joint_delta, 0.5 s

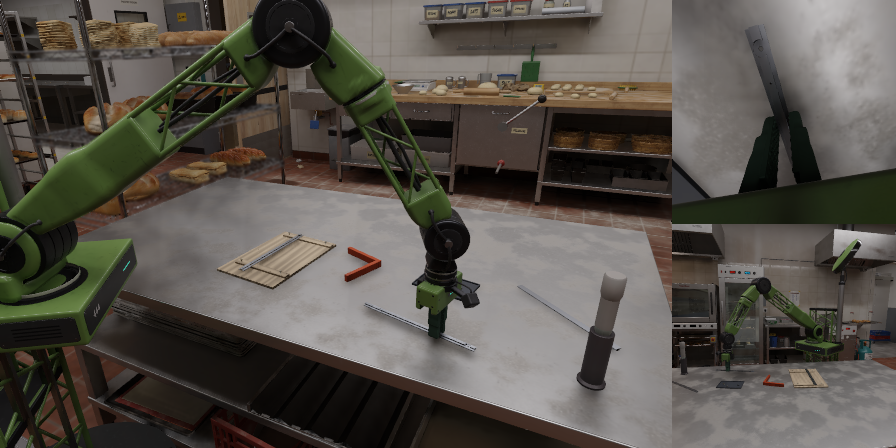R joints 10 53 98 0 30 -142, 893 -146 7, 0 0 -100, -74 -67 0, 14. Torso joints 621. Base. Camera 590 -918 601, 11 92 -38, 99 -13 -3

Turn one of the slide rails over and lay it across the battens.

R500471497501534499493 B500500500
